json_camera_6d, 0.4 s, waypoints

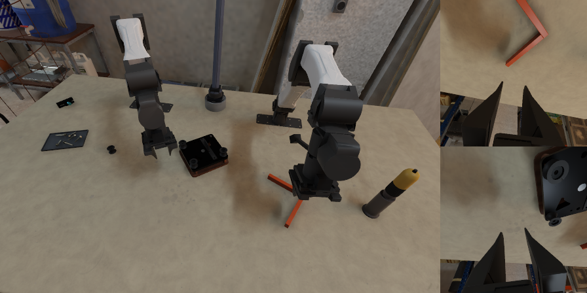R -183 23 686, 10 87 49, 93 -25 25, 39. L 215 120 563, -2 88 48, 100 4 -4, 38. Camera 618, 1 -69 -73
{"right": {"position": [-0.183, 0.023, 0.686], "rotation": [-0.341, -0.430, 0.836, 0.934, -0.252, 0.252], "gripper": 0.039}, "left": {"position": [0.215, 0.120, 0.563], "rotation": [0.057, -0.477, 0.877, 0.998, 0.043, -0.041], "gripper": 0.038}}

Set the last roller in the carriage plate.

{"right": {"position": [-0.308, 0.010, 0.707], "rotation": [-0.069, -0.467, 0.882, 0.998, -0.038, 0.057], "gripper": 0.042}, "left": {"position": [0.215, 0.120, 0.563], "rotation": [0.057, -0.477, 0.877, 0.998, 0.043, -0.041], "gripper": 0.038}}
